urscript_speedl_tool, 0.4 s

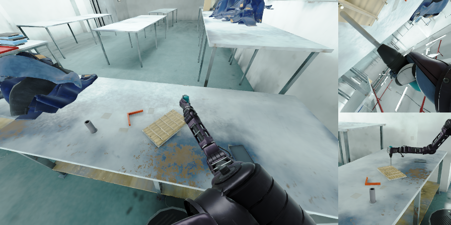R 130 502 634, 51 3 86, -86 7 50, 0, tips 14 38 101, 17 44 103, 4 39 101, -10 39 101, -23 52 92. Base. Head -34 44. Camera 693, 0 70 71, 100 0 0

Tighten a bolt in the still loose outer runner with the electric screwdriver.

speedl(in_tool([0.013, 0.000, 0.011, 0.00, 0.02, 0.00]), a=5)
rq_move(255)
set_thumb([0.000, 0.000, 0.000])
set_index([0.000, 0.000, 0.000])
set_middle([0.000, 0.000, 0.000])
set_ring([0.000, 0.000, 0.000])
set_little([0.000, 0.000, 0.000])
set_base([0.000, 0.000, 0.000])
set_head([0.00, 0.00])
